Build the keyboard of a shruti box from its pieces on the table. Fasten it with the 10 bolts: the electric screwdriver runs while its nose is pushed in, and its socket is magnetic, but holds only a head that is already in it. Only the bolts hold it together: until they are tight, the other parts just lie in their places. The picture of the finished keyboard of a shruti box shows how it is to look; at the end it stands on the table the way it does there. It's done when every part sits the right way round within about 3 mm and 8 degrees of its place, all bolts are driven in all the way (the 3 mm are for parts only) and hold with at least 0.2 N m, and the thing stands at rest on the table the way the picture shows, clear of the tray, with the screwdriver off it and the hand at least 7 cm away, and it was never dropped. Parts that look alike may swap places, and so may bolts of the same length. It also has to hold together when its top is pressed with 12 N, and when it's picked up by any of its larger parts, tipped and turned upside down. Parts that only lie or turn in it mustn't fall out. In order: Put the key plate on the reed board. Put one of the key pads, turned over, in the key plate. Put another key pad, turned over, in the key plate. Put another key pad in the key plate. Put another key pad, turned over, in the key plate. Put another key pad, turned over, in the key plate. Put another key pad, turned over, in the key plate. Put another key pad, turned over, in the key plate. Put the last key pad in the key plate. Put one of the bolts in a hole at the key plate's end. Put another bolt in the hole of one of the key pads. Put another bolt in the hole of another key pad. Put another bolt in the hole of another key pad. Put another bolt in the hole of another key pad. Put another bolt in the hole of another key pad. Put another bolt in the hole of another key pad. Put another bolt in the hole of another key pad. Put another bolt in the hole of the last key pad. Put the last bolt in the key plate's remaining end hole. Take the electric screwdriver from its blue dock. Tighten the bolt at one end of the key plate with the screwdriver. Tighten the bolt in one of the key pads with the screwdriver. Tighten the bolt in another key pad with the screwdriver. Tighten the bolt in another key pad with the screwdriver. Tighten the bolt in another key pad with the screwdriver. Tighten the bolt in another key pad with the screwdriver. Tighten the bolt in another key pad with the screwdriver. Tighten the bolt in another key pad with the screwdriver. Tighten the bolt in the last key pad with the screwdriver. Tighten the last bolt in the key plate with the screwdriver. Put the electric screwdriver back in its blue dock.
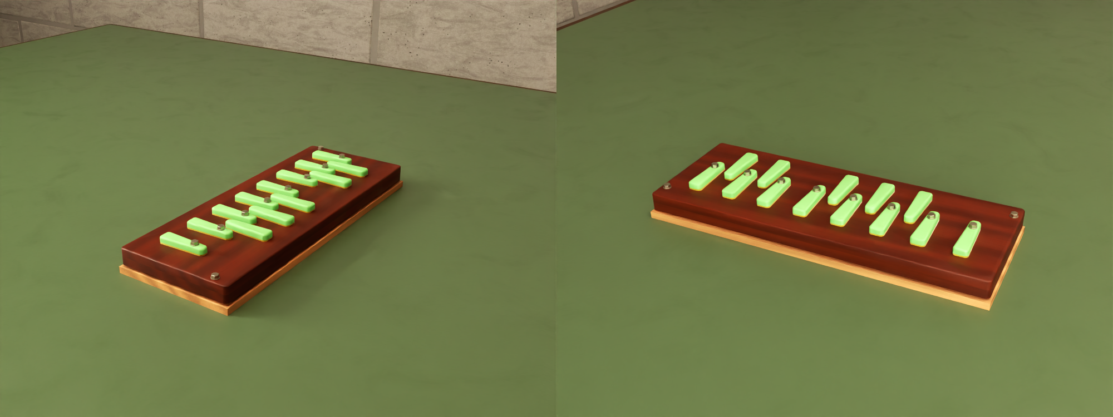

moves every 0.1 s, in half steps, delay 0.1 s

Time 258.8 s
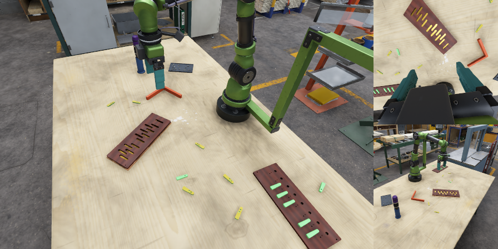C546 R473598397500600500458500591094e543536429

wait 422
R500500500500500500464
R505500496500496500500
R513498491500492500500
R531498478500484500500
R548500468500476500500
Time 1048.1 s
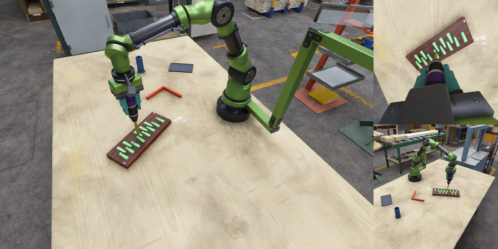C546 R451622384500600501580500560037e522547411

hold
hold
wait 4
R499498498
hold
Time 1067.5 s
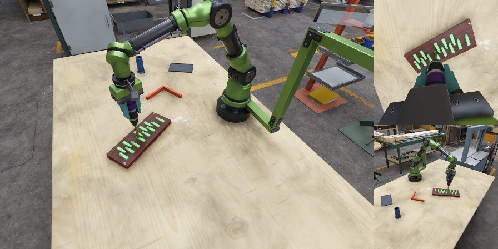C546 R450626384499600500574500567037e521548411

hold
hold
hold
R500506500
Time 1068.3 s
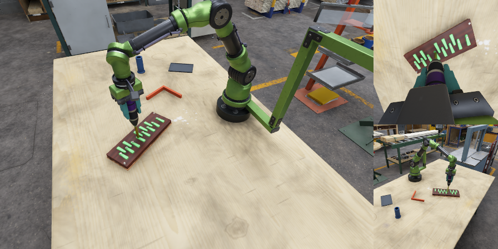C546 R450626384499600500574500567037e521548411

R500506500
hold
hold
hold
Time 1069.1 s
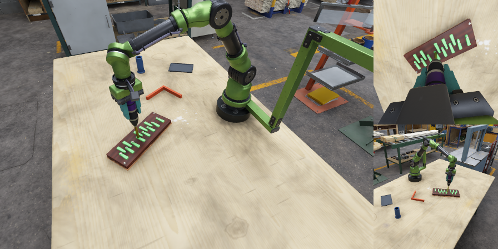C546 R450627384499600500574500567037e521548411

hold
hold
hold
R500504500500498500500
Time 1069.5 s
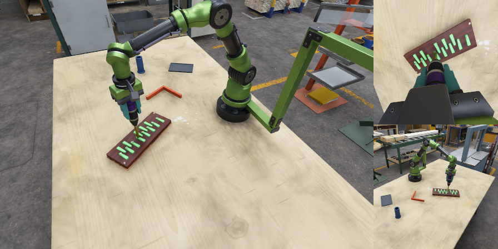C546 R450627384499600500574500567037e521548411

R500498500500494500500
R500484500500492500500
R500460500
R500446500500494500500
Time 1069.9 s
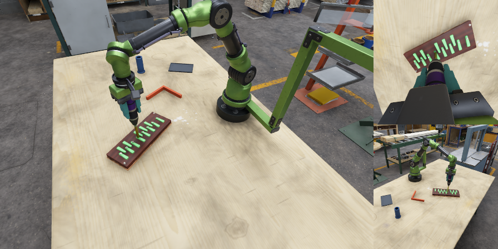C546 R450623384499600501572500570037e521548412

R498464497500486500500
R495488494500478500500
R493498493500474500500
R493498493500470500500
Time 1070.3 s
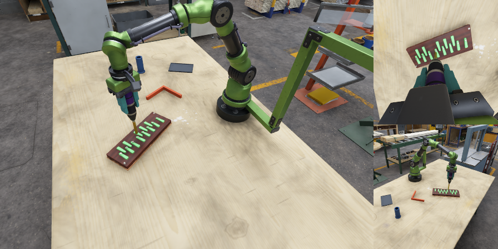C546 R450619383499600500563500578037e521547412

R493496493500468500500
R493496493500470500500
R493498493500474500500
R495498494500480500500
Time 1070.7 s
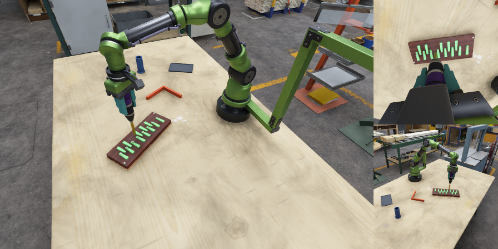C546 R448619382499600500544500590037e519548412

R498498497500490500500
R500498500
hold
hold
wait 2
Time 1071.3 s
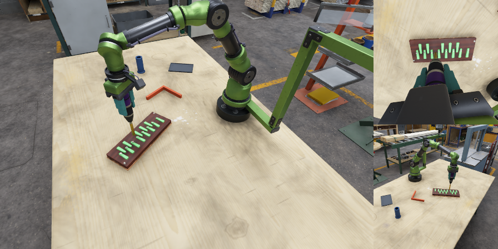C546 R448619381499600500538500592037e518549412

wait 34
R499498498
R498502494
R496508488
R494514482
R496516481
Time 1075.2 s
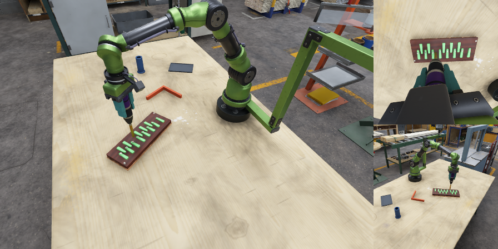C546 R447621379499600500538500592037e517550411

R497512485
R499506491
hold
R500500500
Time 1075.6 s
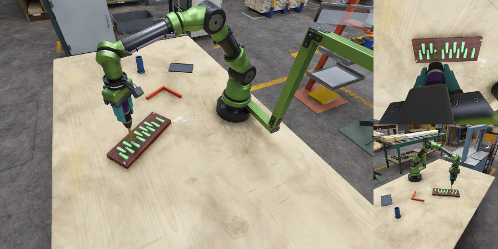C546 R447623377499600500538500592037e516551409

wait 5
R502498499
R502500499
R500502500
R500504500
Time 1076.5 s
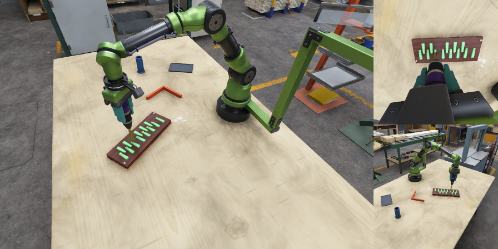C546 R447623377499600500538500592037e516551409

R500504500
hold
hold
R500498500
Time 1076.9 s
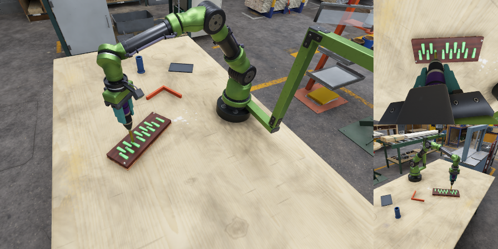C546 R447624377499600500538500592037e516552409

hold
hold
hold
hold
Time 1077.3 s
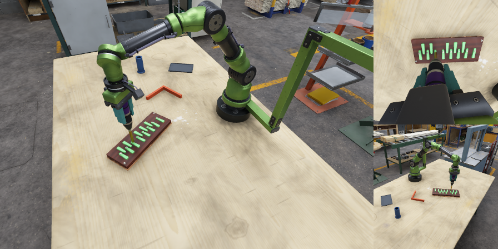C546 R447624377499600500538500592037e516552409

hold
R497498500
hold
R498500501
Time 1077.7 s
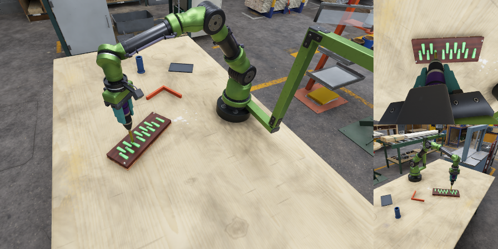C546 R446624377499600500538500592037e516552409

hold
R500500500
R500500500
hold
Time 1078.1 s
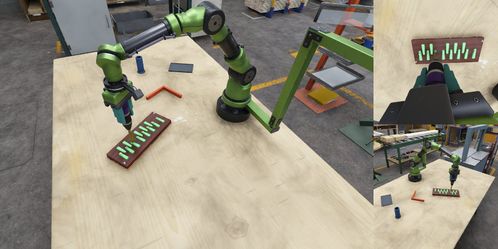C546 R446625377499600500538500592037e516552409

hold
hold
hold
hold
